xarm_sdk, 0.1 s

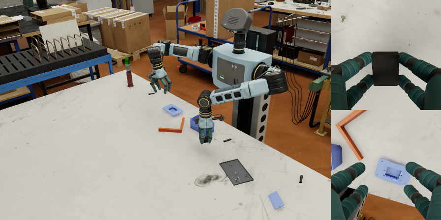R 434 -224 191, -5 14 -99, 23 -96 -15, 53, tips 19 -35 131, 19 34 131, -19 35 131, -19 -34 131. L 468 161 71, 0 1 -100, 59 80 1, 30, tips 19 22 131, 19 -24 131, -19 -24 131, -19 23 131. Base. Camera 1293 983 929, -50 -70 -51, -79 61 -6
right.set_servo_cartesian([433.5, -223.8, 191.3, -171.7, 1.2, 13.9])
right.set_gripper_position(406)
right.move_thumb(18.6, -35.1, 130.7)
right.move_index(18.6, 34.4, 131.0)
right.move_middle(-18.6, 34.5, 130.5)
right.move_ring(-18.6, -34.5, 130.6)
left.set_servo_cartesian([467.5, 161.1, 70.9, 179.6, -0.1, 143.6])
left.set_gripper_position(231)
left.move_thumb(18.5, 22.1, 130.7)
left.move_index(18.6, -24.4, 131.3)
left.move_middle(-18.6, -23.7, 131.0)
left.move_ring(-18.6, 23.3, 130.7)
base.move(0.0, 0.0, 0.0)

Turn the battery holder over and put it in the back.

right.set_servo_cartesian([435.6, -200.8, 191.7, -153.5, 6.3, 2.0])
right.set_gripper_position(438)
right.move_thumb(18.6, -37.0, 130.7)
right.move_index(18.6, 36.8, 131.0)
right.move_middle(-18.6, 37.5, 130.5)
right.move_ring(-18.6, -36.9, 130.6)
left.set_servo_cartesian([464.8, 155.1, 122.4, 182.8, 1.9, 143.6])
left.set_gripper_position(118)
left.move_thumb(18.5, 10.3, 126.8)
left.move_index(18.6, -5.0, 124.5)
left.move_middle(-18.6, -5.9, 124.7)
left.move_ring(-18.6, 6.6, 125.1)
